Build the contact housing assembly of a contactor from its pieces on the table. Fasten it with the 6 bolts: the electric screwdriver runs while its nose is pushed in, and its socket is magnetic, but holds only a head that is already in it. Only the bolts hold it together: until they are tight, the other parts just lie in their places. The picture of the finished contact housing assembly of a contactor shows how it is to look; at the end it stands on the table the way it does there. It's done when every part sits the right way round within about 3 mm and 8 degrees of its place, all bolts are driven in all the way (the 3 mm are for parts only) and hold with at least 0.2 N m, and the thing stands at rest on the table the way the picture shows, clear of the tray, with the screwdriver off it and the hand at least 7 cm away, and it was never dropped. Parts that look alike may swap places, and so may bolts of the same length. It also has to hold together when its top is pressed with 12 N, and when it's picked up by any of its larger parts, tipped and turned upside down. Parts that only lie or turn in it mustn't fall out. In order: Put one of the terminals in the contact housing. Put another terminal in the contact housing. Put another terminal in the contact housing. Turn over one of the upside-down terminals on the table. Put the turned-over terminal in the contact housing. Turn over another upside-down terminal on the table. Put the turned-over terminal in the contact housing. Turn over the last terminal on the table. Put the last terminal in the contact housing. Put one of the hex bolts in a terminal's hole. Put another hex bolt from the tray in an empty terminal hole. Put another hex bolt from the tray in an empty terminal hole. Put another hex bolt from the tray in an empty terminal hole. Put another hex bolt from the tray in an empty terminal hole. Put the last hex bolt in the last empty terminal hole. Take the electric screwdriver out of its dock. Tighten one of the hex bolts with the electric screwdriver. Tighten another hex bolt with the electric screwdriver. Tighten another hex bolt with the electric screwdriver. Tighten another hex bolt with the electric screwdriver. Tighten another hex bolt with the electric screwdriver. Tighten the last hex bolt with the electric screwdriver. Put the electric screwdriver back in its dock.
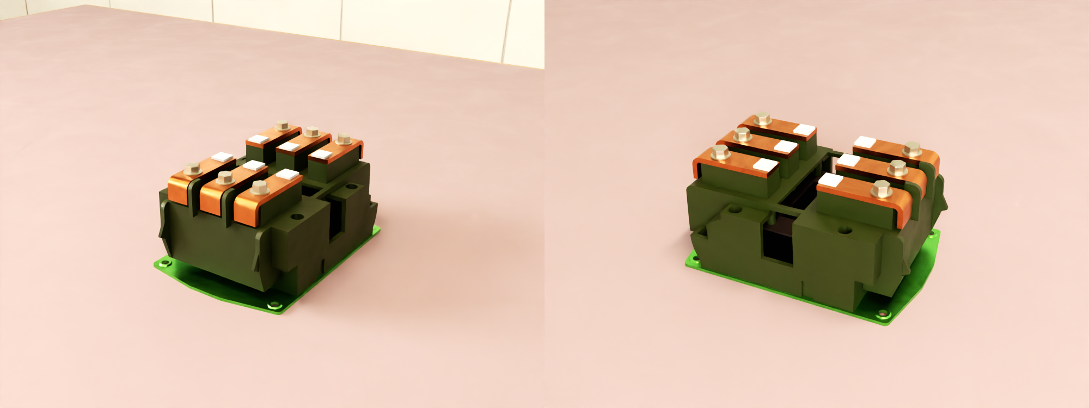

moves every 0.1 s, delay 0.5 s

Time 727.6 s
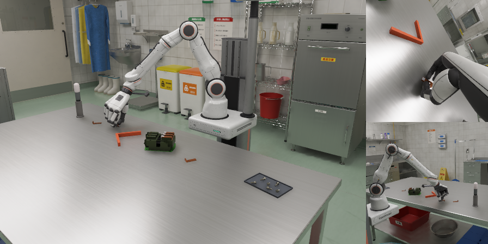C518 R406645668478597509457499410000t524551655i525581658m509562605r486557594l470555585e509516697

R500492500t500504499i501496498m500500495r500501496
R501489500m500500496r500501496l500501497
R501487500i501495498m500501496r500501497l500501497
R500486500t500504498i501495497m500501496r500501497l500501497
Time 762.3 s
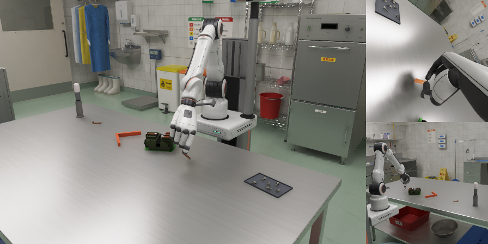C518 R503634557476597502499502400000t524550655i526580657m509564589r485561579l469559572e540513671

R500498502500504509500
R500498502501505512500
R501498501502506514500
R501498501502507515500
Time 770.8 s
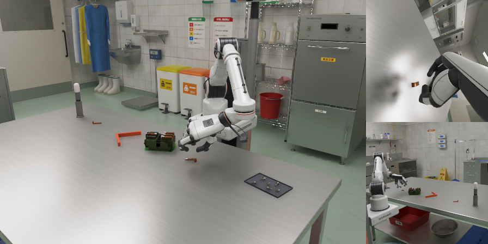C518 R511634556471587541405481474018t524539655i524595657m509562605r486557594l470555585e553535635

R498499504490524496500
R499499503490524496500
R499499503491524496500
R500500503492524496500
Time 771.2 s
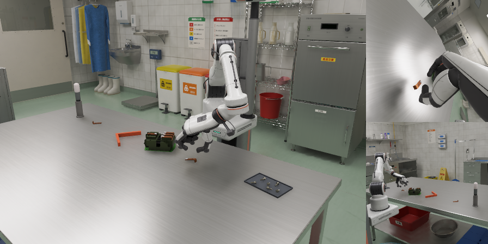C518 R512634556490595529402486512018t524539655i524595657m509562605r486557594l470555585e550536634

R500500502493525496500
R500500503494525496500
R499501503494525496500
R499501503495526496500
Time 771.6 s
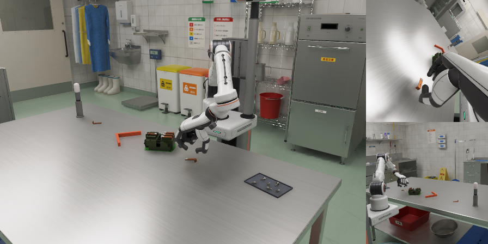C518 R512634556502599517410495544018t524539655i524595657m509562605r486557594l470555585e547537633

R500501503497526496500
R501501502497527496500
R501501502498526496500
R500501502499526495500
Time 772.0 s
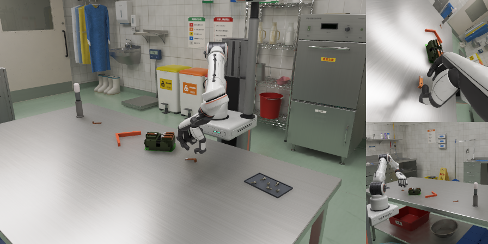C518 R513635556512599501437507578018t524539655i524595657m509562605r486557594l470555585e541539631

R500502501501526495500
R500502501502525495500
R500502502502526495500
R500502502503525494500
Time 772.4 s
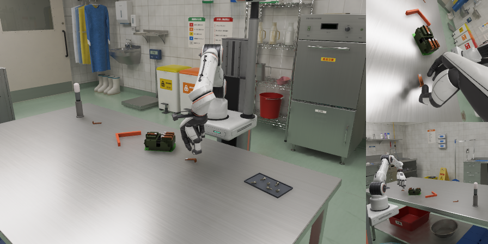C518 R513635556516598491473513595018t524539655i524595657m509562605r486557594l470555585e536542630

R500503501504524494500
R500505500505522494500t500504500i500496500
R500505500504516495500t500505500i500495500
R499505501503510497500i501495500
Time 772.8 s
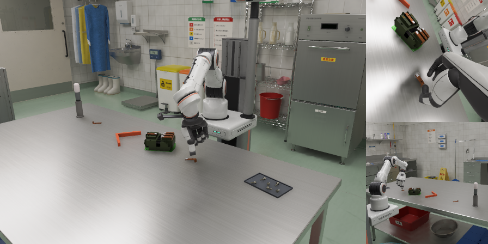C518 R514637556517598487513510599018t524539655i524595657m509562605r486557594l470555585e529547628

R501502501501505498500i501495500
Rt500501500
Rt500502500
Rt500498500
